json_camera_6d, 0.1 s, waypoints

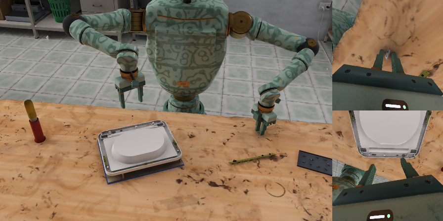R -140 -36 1267, 1 80 60, -84 33 -44, 70. L 427 91 1417, 0 80 60, 42 55 -73, 22. Base. Camera 937, 0 -80 -60
{"right": {"position": [-0.140, -0.036, 1.267], "rotation": [0.549, 0.497, -0.673, -0.836, 0.331, -0.438], "gripper": 0.070}, "left": {"position": [0.427, 0.091, 1.417], "rotation": [0.908, -0.251, 0.335, 0.419, 0.547, -0.725], "gripper": 0.022}, "base": [0.000, 0.000, 0.000]}

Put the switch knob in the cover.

{"right": {"position": [-0.140, -0.035, 1.267], "rotation": [0.556, 0.500, -0.664, -0.831, 0.329, -0.448], "gripper": 0.070}, "left": {"position": [0.428, 0.091, 1.417], "rotation": [0.908, -0.251, 0.335, 0.419, 0.547, -0.724], "gripper": 0.015}, "base": [0.000, 0.000, 0.001]}
